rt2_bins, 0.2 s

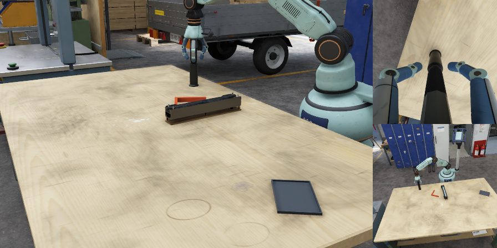R 278 -544 137, 0 -2 -100, 100 -3 0, 60, tips 0 -38 147, 33 19 147, -33 19 146. Base. Camera 1170 1116 489, -43 -84 -34, -89 46 -1

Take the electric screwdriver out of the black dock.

0 128 128 128 128 128 128 161 128 131 128 126 127 128 130 127 128 128 128 128
